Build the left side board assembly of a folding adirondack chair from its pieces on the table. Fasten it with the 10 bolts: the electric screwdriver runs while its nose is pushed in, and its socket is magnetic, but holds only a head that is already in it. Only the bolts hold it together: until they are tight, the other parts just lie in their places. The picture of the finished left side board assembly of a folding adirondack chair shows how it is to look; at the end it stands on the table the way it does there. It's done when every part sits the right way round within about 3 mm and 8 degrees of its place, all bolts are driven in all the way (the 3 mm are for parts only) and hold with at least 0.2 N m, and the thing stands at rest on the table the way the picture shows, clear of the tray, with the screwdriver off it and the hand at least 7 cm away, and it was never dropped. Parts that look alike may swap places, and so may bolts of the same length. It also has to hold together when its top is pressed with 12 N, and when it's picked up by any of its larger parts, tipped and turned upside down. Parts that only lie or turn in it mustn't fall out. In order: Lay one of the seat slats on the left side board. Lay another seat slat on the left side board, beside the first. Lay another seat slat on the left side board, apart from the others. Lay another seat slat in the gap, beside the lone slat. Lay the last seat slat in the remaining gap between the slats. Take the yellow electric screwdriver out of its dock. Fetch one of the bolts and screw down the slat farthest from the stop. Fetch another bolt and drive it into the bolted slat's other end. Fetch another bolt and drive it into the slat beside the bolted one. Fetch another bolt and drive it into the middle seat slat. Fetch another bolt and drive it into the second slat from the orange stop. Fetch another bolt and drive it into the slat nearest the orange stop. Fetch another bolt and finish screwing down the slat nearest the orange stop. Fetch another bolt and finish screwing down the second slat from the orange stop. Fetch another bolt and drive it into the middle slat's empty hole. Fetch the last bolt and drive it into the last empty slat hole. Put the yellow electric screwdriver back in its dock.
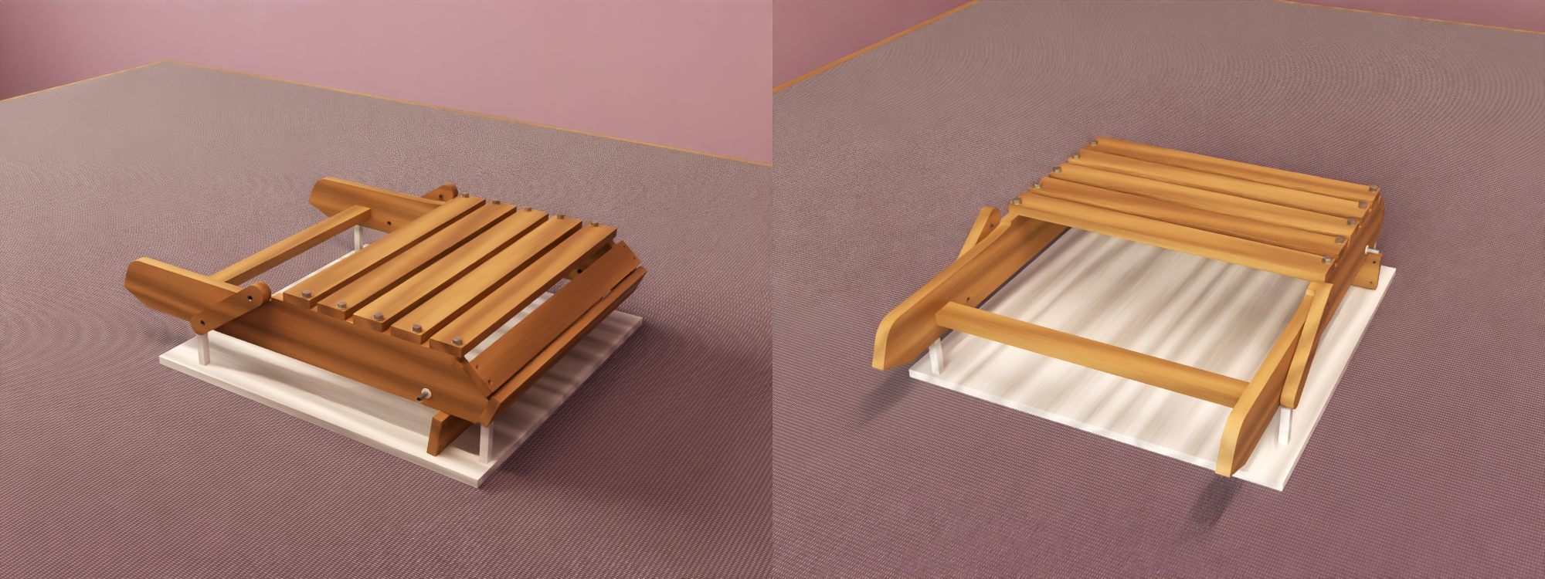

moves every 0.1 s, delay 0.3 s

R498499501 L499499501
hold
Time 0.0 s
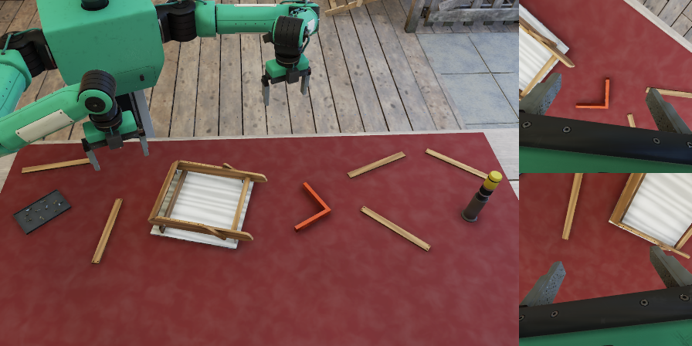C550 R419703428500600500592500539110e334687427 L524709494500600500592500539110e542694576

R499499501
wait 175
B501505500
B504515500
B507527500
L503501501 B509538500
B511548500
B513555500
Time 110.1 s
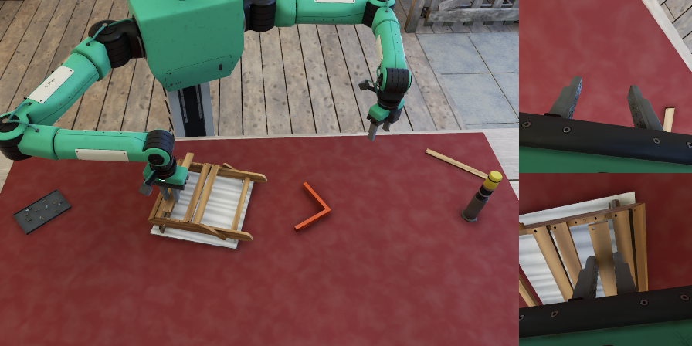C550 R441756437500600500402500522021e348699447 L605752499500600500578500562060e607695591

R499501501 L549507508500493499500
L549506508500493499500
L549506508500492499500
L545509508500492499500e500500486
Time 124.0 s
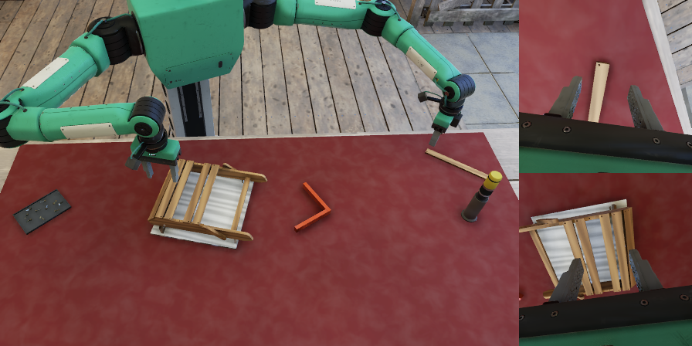C550 R440725432500600500402500521059e350687447 L656766507500600500558500581060e606698585

L509517491
L510521489
L510521490
L507518493500499499500
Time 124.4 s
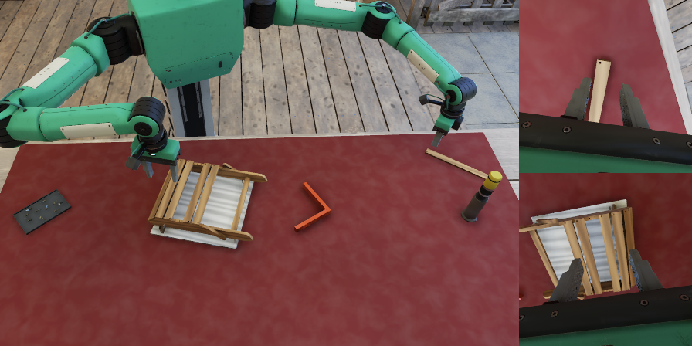C550 R440725432500600500402500521059e350687447 L658769505500600500558500581038e606700582

L504514497
L502508499
L499504500
L498501501
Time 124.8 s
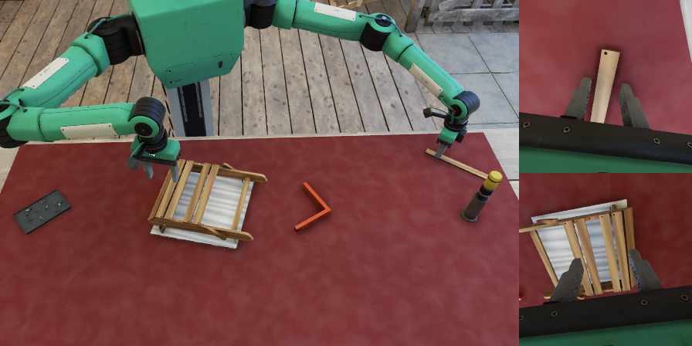C550 R440725432500600500402500521059e350687447 L663779501500600501558500582038e604704571

hold
hold
hold
hold
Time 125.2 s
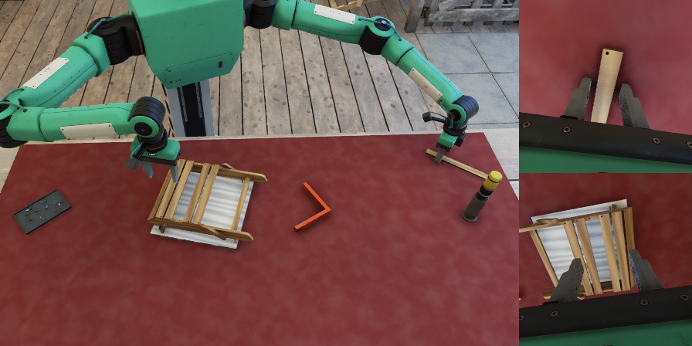C550 R440725432500600500402500521059e350687447 L663782501500600500558500582038e604706570

hold
hold
hold
hold
L499499500500500500481
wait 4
L499498501499500500496
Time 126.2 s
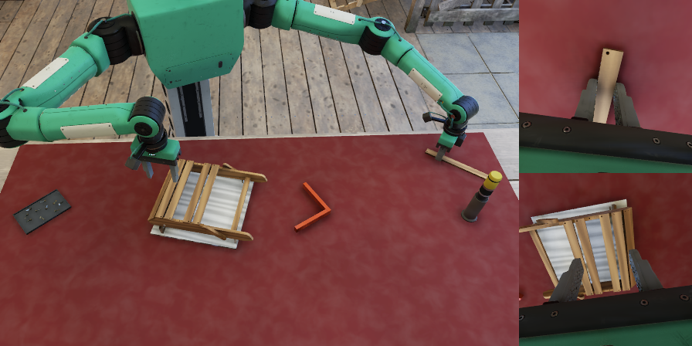C550 R440725432500600500402500521059e350687447 L663782500500600500558500582021e604706569

hold
L499498501500500500500
hold
hold
hold
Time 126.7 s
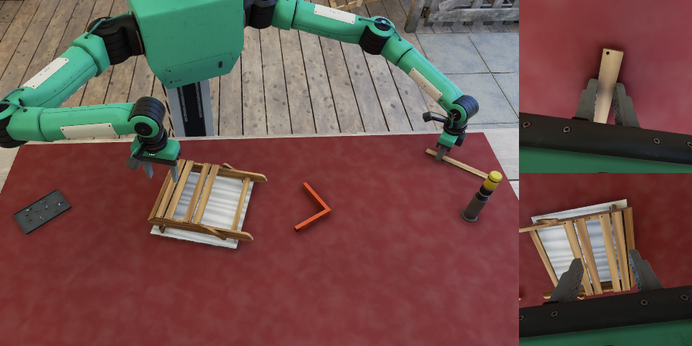C550 R440725432500600500402500521059e350687447 L663782501500600500558500582021e604706570

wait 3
R495499500 L499494500
R490499498500499500478 L498488500
R481499495500497500500 L494480499500499500500
R472498492500495500500 L489474498500498500500
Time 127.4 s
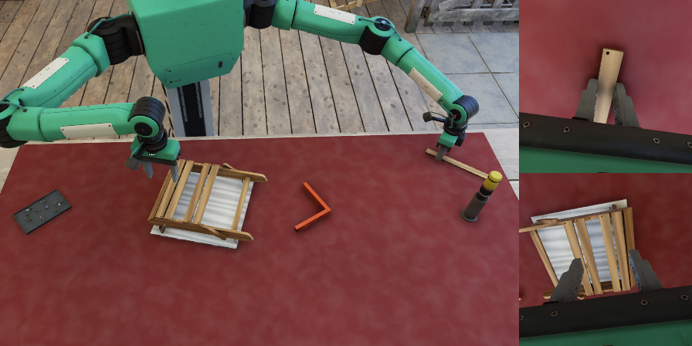C550 R440725432500600500402500521059e350687447 L663782501500600500558500582021e604706570

R464497490500494500500 L480472495500495500500
R459497488500493500500 L471474492500492500500
R456498488500492500500 L462476489500491500500
R455498488500492500500 L456479488500489500500
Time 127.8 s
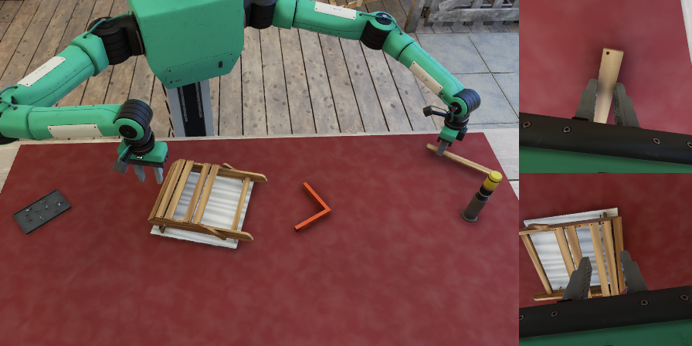C550 R431724429500600500401500515037e343687450 L660773500500600500556500583021e605703573

R456498488500493500500 L453482487500488500500
R457497487500493500500 L452484486500488501500
R461497488500493500500 L452484486500488501500
R466497490500494500500 L452484486500488501500e500495496
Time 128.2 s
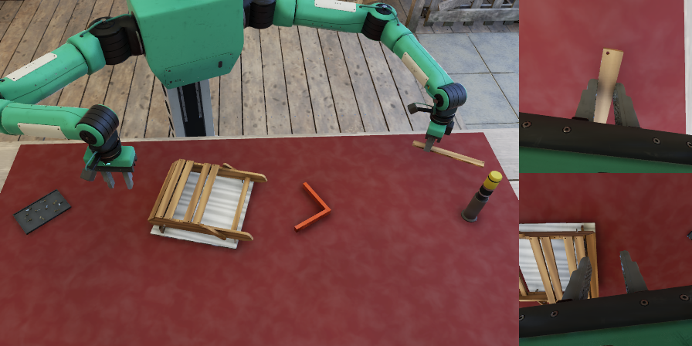C550 R412723424500600500400500503037e330688459 L643764495501600500542499591021e606699579

R475498493500496500500 L452485487500488501500
R484499495500498500500 L452486487500488501500
R493499498 L453487487500487500500
L454486487500487500500
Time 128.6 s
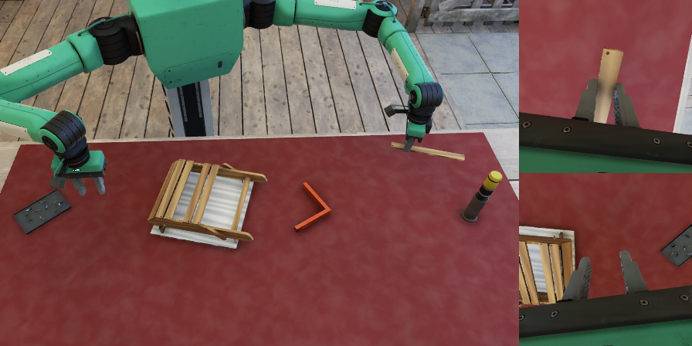C550 R396722419501600501400501494037e320689467 L622757488500600500524500597021e606697580

L453486486500488501500
L453487486500488501500
L452488486500488500500e497497477
Re501497499 L452489486500488500500
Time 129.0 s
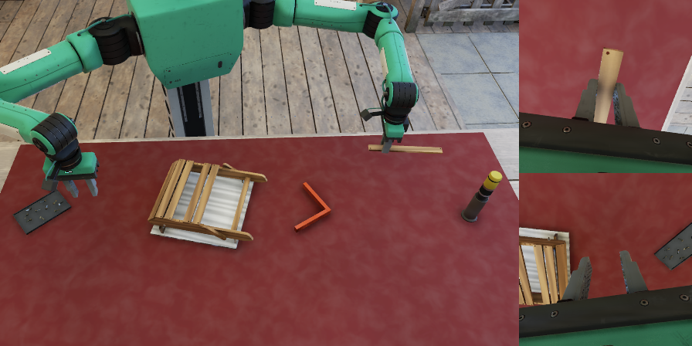C550 R393722418500600501400501492037e318689469 L602751482501600500505500600021e606696576

L452489486500487500500e494499473
L452490486499487500500
L452493486500488501500
L453491485500488501500
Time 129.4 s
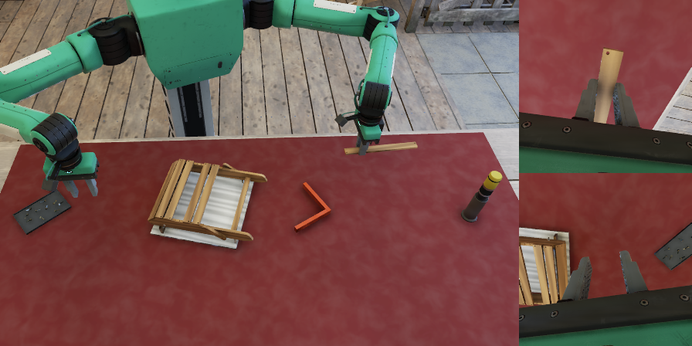C550 R393722417500600501400501493037e318689469 L580746475501600500486500599021e605695567

L453492486500487500500
L453493487500487500500e487497466
Re502500498 L452495487500487500500
L452495486499487500500
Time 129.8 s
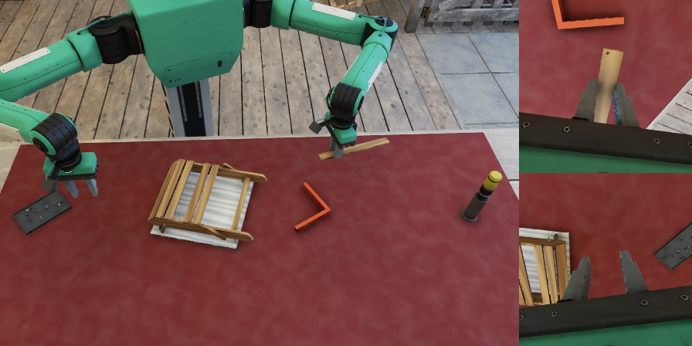C550 R393722417500600501400500493037e318688469 L559743469500600500467500595021e601696554

L452496486499488500500
L452500487500488500500
R500499501 L451500486500487501500
L451501486500487501500
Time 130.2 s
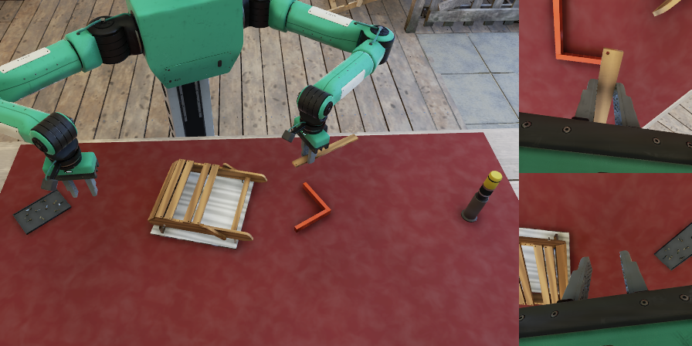C550 R393722417501600501400501493037e318688469 L538741462501600500449500586021e594694538

L452501486499487500500
L452502486499488500500
L452502486500488500500
L451503487500487500500
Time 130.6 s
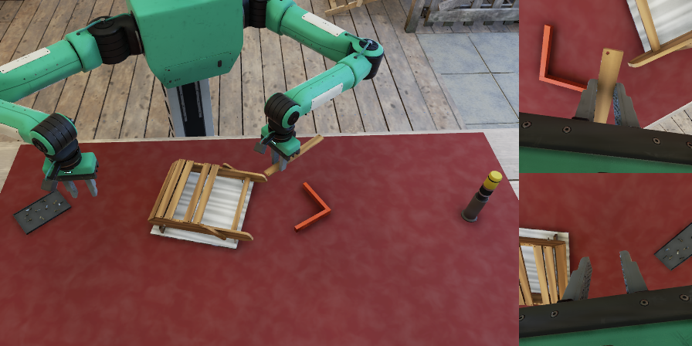C550 R393722417500600501400501493037e318688469 L516741455500600501433500574021e583695522

L451504489499487500500
L452504490499488500500
L454503489499488501500
L454503489500487501500
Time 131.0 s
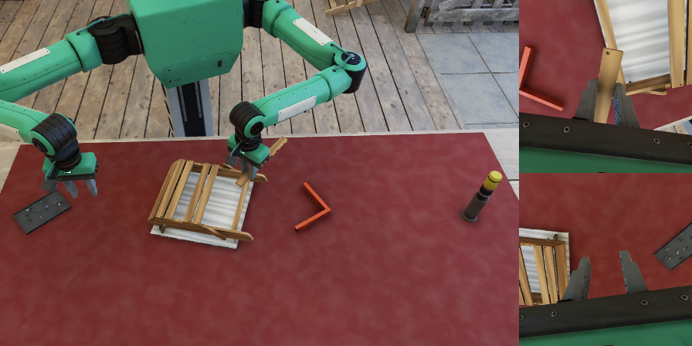C550 R393722417500600501400501493037e318688469 L494743449501600501420500560021e568696508

L454504488500487500500
L453505487499488500500
L454507487499488500500
L457508488499489500500
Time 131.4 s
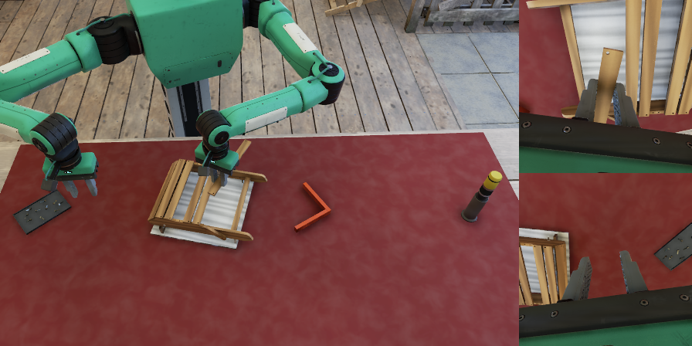C550 R393722417500600501400501493037e318688469 L473745443500600501410500543021e552697498

L465512490499491500500
L474517493499493500500
L485520496499496501500
L494521499500498501500
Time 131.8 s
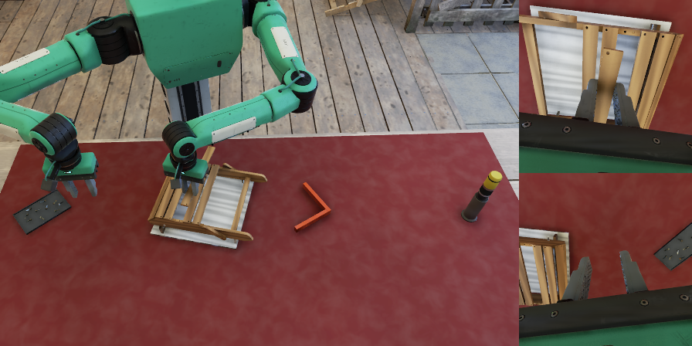C550 R393722417500600501400501493037e318688469 L453749437501600501404500527021e532698490

L499517500
L500511501
L500505501
hold
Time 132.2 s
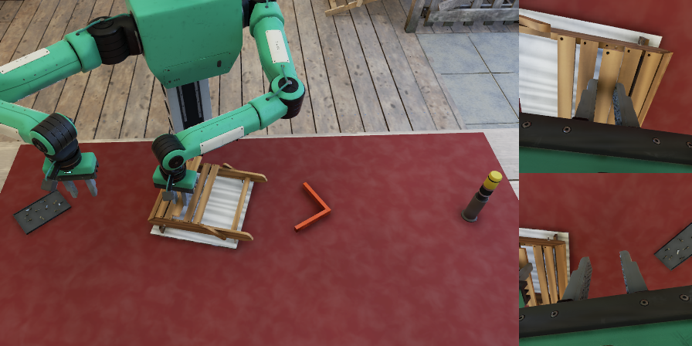C550 R393722417500600501400501492037e318688469 L447758435500600501402500521021e524703489

hold
hold
hold
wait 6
L501501501499500500500
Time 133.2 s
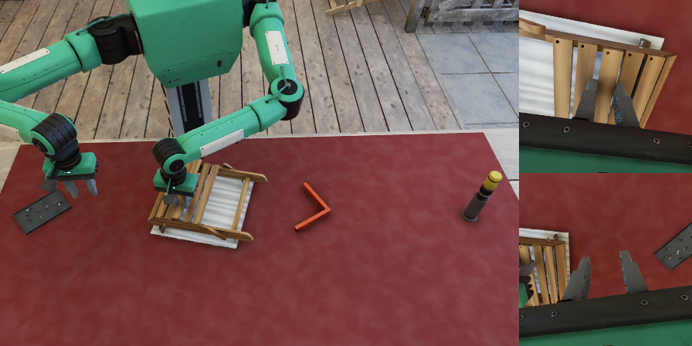C550 R393722417501600501400501493037e318688469 L447760435500600501402500521021e523704489

L501502502
L501503502
L501502501
L500502501
L500501502
hold
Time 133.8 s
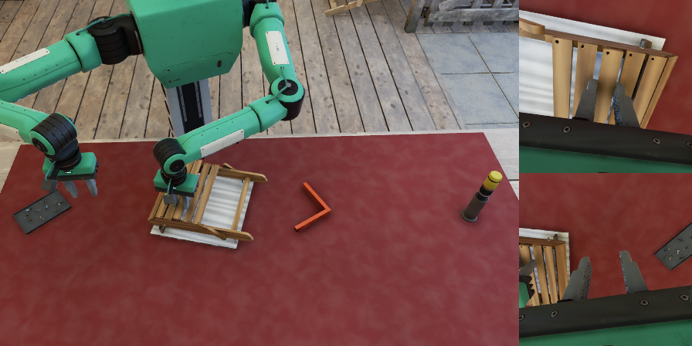C550 R393722417501600501400501493037e318688469 L447762435500600500402500521021e524705489

hold
hold
hold
hold
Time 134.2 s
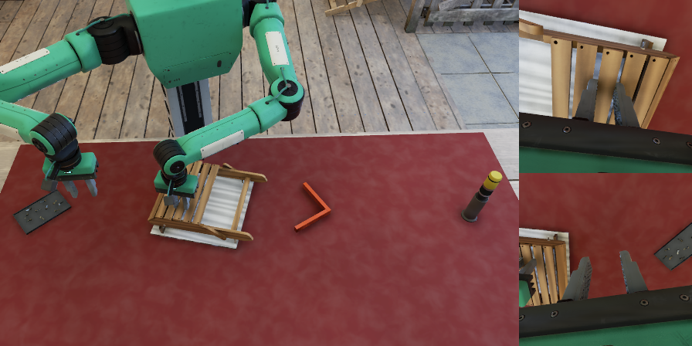C550 R393722417501600501400501493037e318688469 L447762435500600500402500521021e524705489

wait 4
L500499501500500500515
L500499501500500500506
hold
hold
L501498501499500500503
L501496501
L501492501500500500510
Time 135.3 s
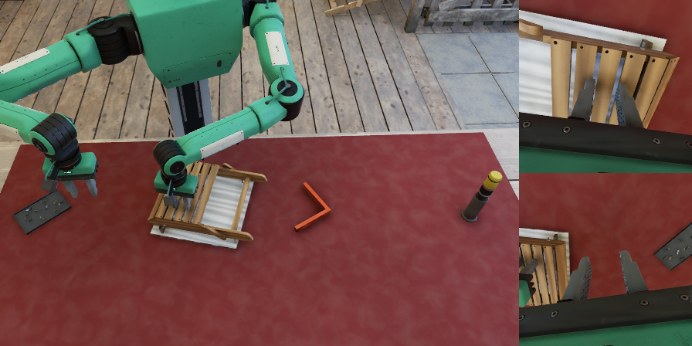C550 R393722417501600501400501493037e318688469 L447762435500600500402500521027e523705489

L500483500
L500474499500500500510
L500466498
L500459497500500500510
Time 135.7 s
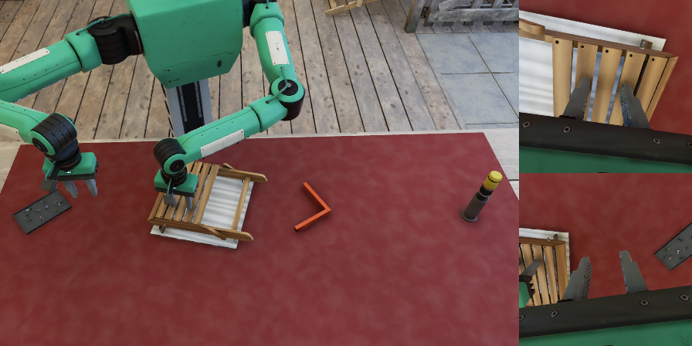C550 R393722417501600501400501493037e318688469 L447761435500600500402500521040e524704489

L499454495
L498453494
L499458495
L501466497
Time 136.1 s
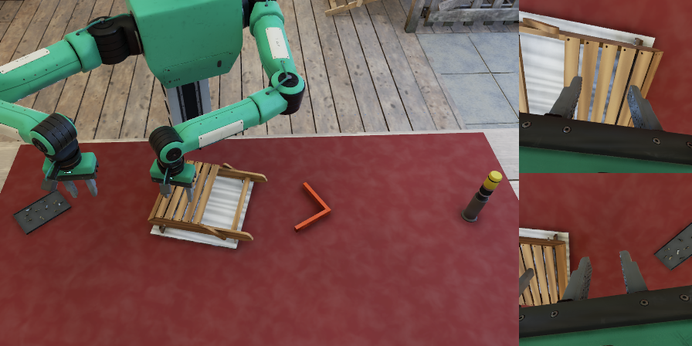C550 R393722417501600501400501493037e318688469 L447747434500600500402500521060e523697488

L501475499
L500484500
L500492501
hold
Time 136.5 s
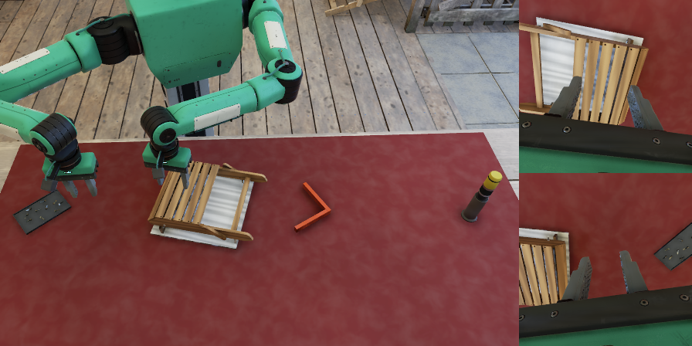C550 R393722417501600501400501493037e318688469 L447729431500600500402500521060e520686487

hold
L501499501
hold
hold
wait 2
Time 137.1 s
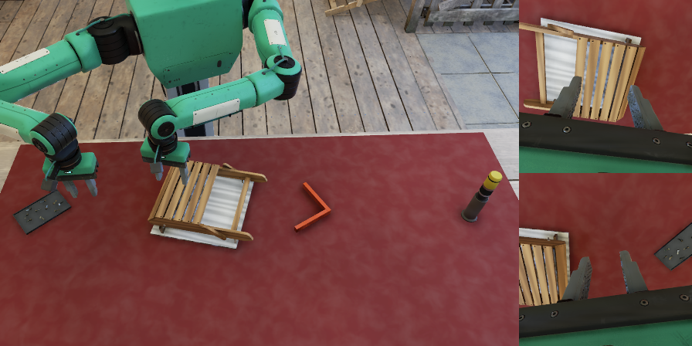C550 R393722417501600501400501493037e318688469 L446725430500600500402500521060e519684487

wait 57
B502503500
B506510500
B511520500
B517531500
B522539500
B526546500
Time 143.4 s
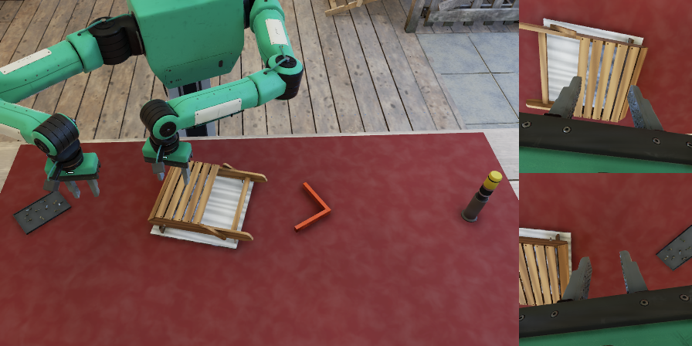C550 R396723417501600501400501493037e321688469 L449725430501600500402501521060e522684487

B529551501
B531554500
B532556500
B531556501
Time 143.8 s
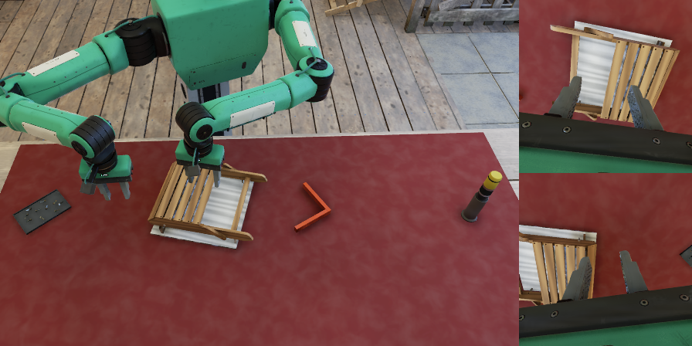C550 R418722415501600501400501492037e340688466 L471725428500600500402500521060e541684485

B530553501
B528548500
B524542500
B519535501
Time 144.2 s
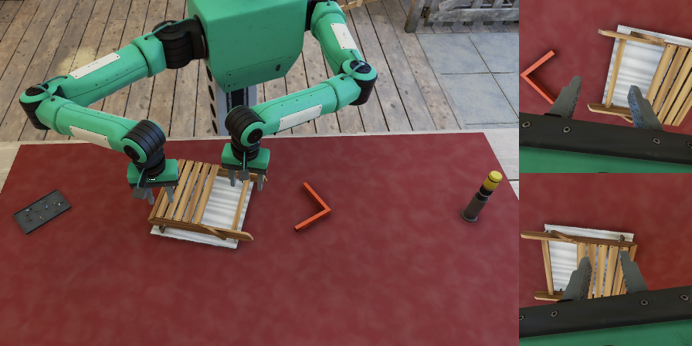C550 R446722411500600501400500492037e367688464 L499725425500600500402500521060e568684482

B514526501
B509516500
hold
hold
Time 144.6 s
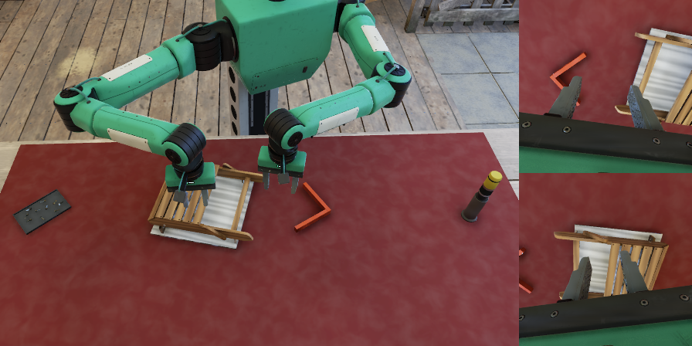C550 R466722409500600501400500492037e389688461 L519725422500600500402500520060e590684480

hold
hold
hold
hold
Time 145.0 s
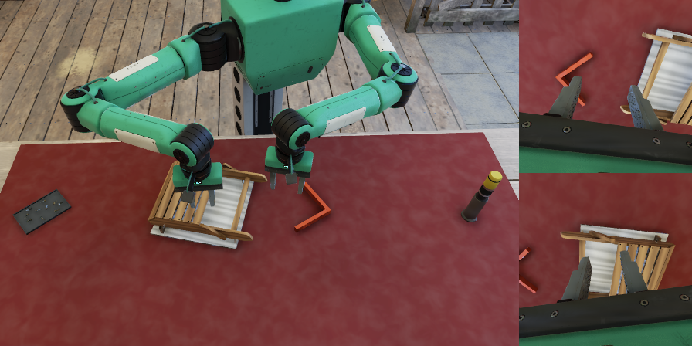C550 R468722409501600501400501492037e393688461 L521725422500600500402500521060e594684479

hold
hold
hold
hold
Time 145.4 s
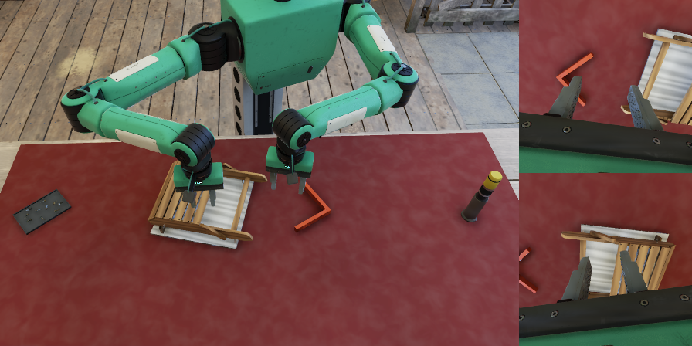C550 R469722409500600501400500492037e394688460 L522725422500600500402500520060e595684479

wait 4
L503498502500501500500
L508497502500504500500
L517496503500508500500
L527495504500513500500
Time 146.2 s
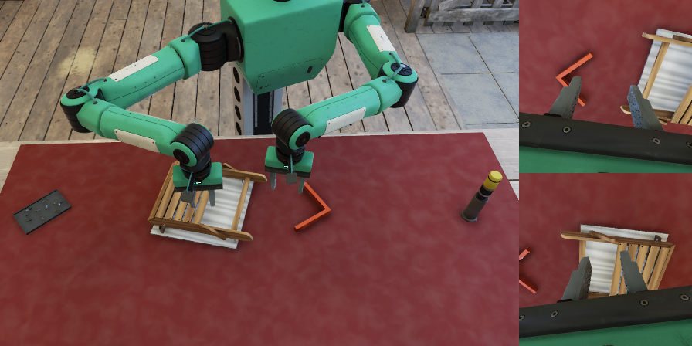C550 R469722409501600501400501492037e394688461 L522725422500600500402500521060e595684479

L536493506500518500500
L544491507500522500500
L548491507500524500503
L549491507500524500500
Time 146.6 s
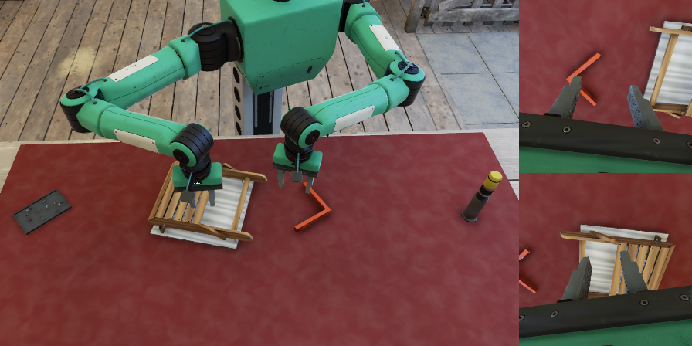C550 R468722409501600501400501492037e394688461 L529724423500600500405501532060e601684480

L549492507500524500509e537493515
L549493506501524500500e536488517
Re502502498 L550494507501524500500
L549495507500524500500e532499519
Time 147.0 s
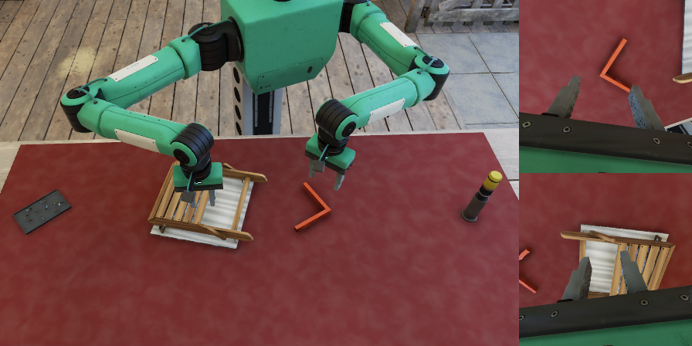C550 R469722409501600501400501492037e394688461 L549720425500600499423501563063e619683486

L549495507500525500500
L550493506500525500500
L551496506500524500500
L550497505500524500500
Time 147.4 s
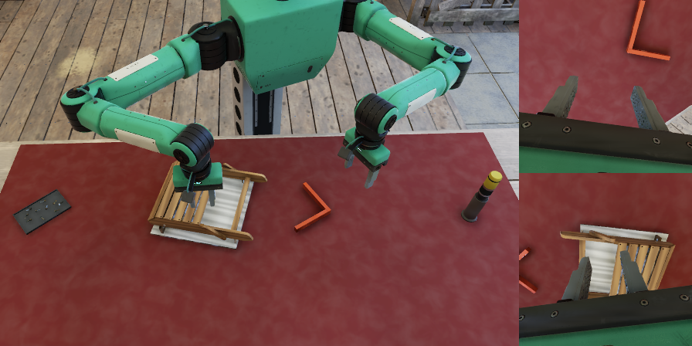C550 R469723409500600501400501492037e393688461 L571718428500600500451500587069e635680494

L550498505500525499500
L549500506500525499500
L549501507500525500500
L549501507500524500500
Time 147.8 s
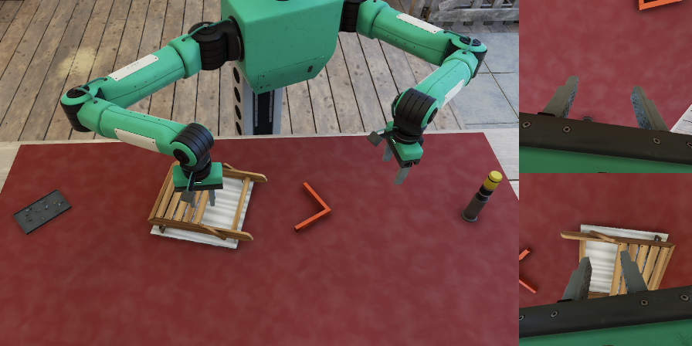C550 R469722409501600501400501492037e393687461 L593716430499600500487500599069e648680504

L550501507500524500500
L550502508500525500500
L549503508500525499500
L548503507500524499500
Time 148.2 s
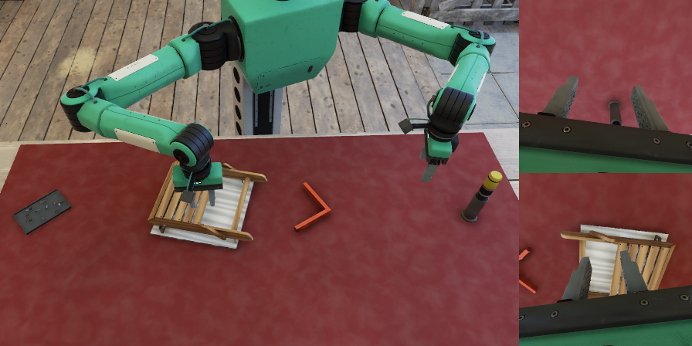C550 R469722409501600501400501492037e393687461 L615717432500600500525500597069e657681513

L548504507500524500500
L548506507500525500500
L548507507500524499500
L547507507500523499500
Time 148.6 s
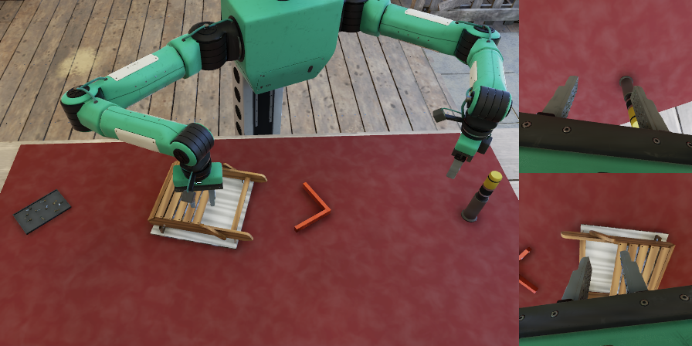C550 R469722409501600501400501492037e393687461 L637718435500600500559500581069e664683522

L540508506500520500500
L531509505500516500500
L520509504500511499500
L511508502500505499500
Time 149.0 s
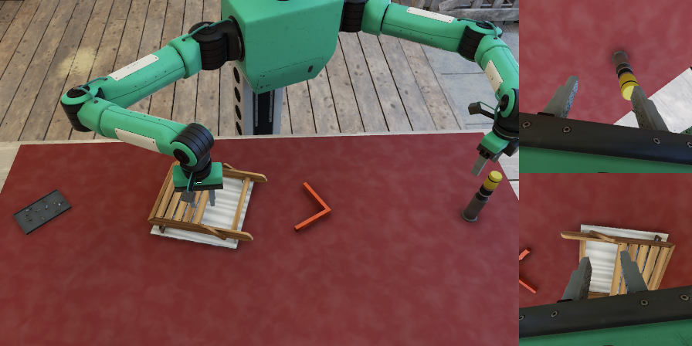C550 R469722409501600501400501492037e393687461 L658721437500600500584500554069e668684528

L505505501500502500500
hold
hold
hold
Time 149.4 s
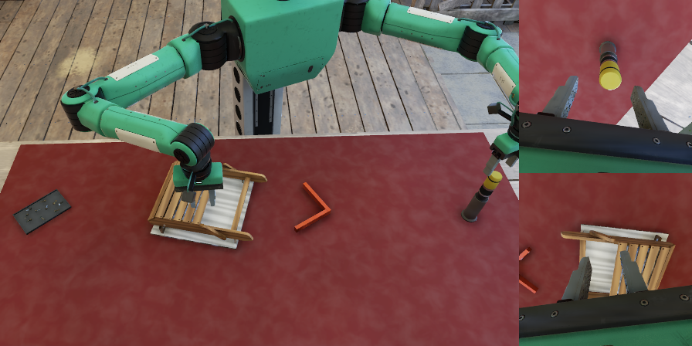C550 R469722409500600501400501492037e393687461 L668726439500600501592500539069e669685530

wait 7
L500499501499500500503
L501501501
L502503502500500500488
L502509502
